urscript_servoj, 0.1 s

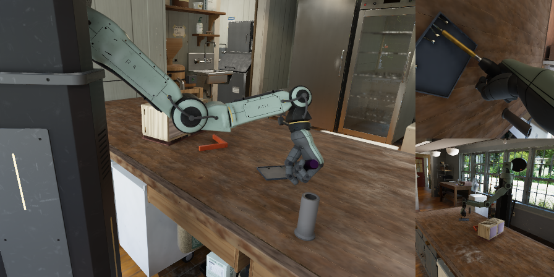R joints 78 40 63 -24 -102 6, 130 -593 26, -34 54 -77, -21 -84 -49, 0, tips 44 76 123, 27 50 77, 7 48 77, -13 45 71. Torso joints 572. Base. Camera -622 -312 425, 95 -3 -32, -3 -100 2
servoj([1.3548, 0.6907, 1.0908, -0.4239, -1.7721, 0.1095])
rq_move(255)
set_thumb([0.044, 0.076, 0.123])
set_index([0.027, 0.050, 0.077])
set_middle([0.007, 0.048, 0.077])
set_ring([-0.013, 0.045, 0.071])
set_torso([0.572])
set_base([0.000, 0.000, 0.0000])

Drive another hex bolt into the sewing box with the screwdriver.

servoj([1.3593, 0.6840, 1.1008, -0.4207, -1.7660, 0.1079])
set_thumb([0.043, 0.078, 0.122])
set_index([0.028, 0.057, 0.070])
set_middle([0.007, 0.053, 0.074])
set_ring([-0.014, 0.047, 0.069])
